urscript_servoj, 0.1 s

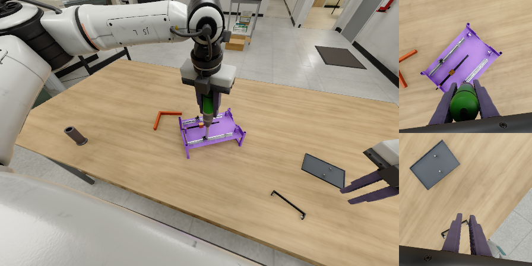R joints 83 73 -81 119 89 -93 109, 381 -330 148, 0 0 -100, -89 -45 0, 16. L joints 103 31 -91 101 -89 88 -115, 494 106 233, 22 -2 -98, -9 -100 0, 36. Torso joints 336. Base. Head 18 50. Camera 143 24 541, 61 20 -76, 32 -95 0
servoj([1.4450, 1.2756, -1.4094, 2.0809, 1.5594, -1.6248, 1.9049]) # right
rq_move(223) # right
servoj([1.7969, 0.5493, -1.5846, 1.7635, -1.5582, 1.5399, -2.0147]) # left
rq_move(183) # left
set_torso([0.336])
set_base([0.000, 0.000, 0.0000])
set_head([0.3207, 0.8669])

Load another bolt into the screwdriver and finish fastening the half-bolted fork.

servoj([1.4452, 1.2739, -1.4094, 2.0789, 1.5596, -1.6257, 1.9047]) # right
servoj([1.7876, 0.5475, -1.5919, 1.7655, -1.5679, 1.5333, -2.0116]) # left
rq_move(255) # left
set_base([0.000, 0.000, -0.0001])
